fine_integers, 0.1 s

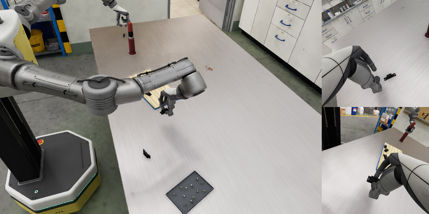R 656 -344 68, -20 -5 -98, -23 97 0, 5, tips 17 36 122, 19 66 123, 7 49 68, -12 47 60. L 656 627 61, -6 -19 -98, -95 31 0, 7, tips 17 -34 122, 18 -68 124, 7 -47 80, -11 -44 72. Base. Camera 406 -1070 794, 22 70 -67, 95 -30 0
65623,-34406,6797,3476,-29180,321,483,1735,3613,12161,1894,6564,12276,710,4869,6763,-1158,4708,5994,65599,62701,6118,17447,-24047,1774,741,1691,-3389,12237,1823,-6778,12403,702,-4723,8024,-1114,-4352,7153,0,0,0

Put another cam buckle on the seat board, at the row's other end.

65251,-31509,7431,7261,-28500,719,0,1735,4413,11861,2040,5760,11918,713,4819,6740,-1161,4715,5996,65609,62727,6094,17446,-24045,1781,722,1689,-3376,12243,1813,-6764,12401,698,-4735,8046,-1114,-4351,7161,-3,-9,2
